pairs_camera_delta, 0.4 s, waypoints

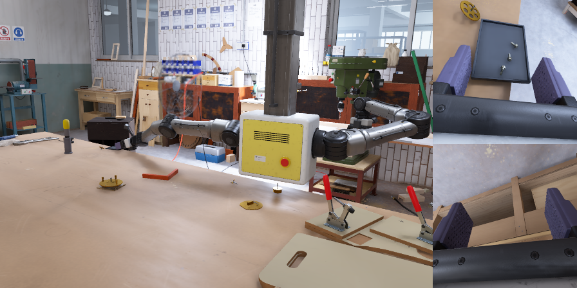R 725 -28 1922, -8 98 17, 65 17 -74, 93. L -574 5 2319, -81 19 56, 53 -18 83, 78. Base. Camera 557, 1 -98 -22

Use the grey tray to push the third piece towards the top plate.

R: position x=-1 y=+0 z=+1 | L: position x=-18 y=-4 z=+9 rotation rx=+0.3 ry=-0.1 rz=+0.4 grip=-10 | base forward=+0 left=+0 turn_left=+0.0
